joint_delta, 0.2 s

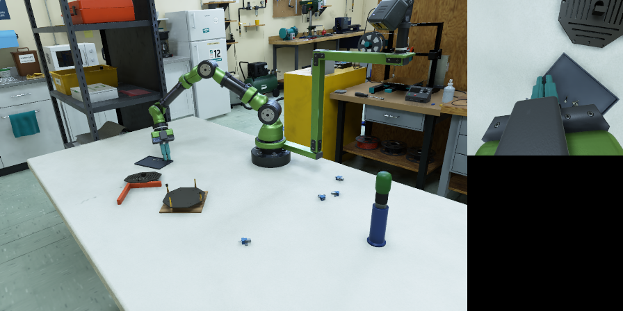R joints 56 50 4 80 -2 80 -158, 336 -315 26, 15 44 -89, 95 -32 0, 6. Camera 946 965 590, -56 -73 -38, -77 63 -6

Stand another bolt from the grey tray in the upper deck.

R493462504499482542506497
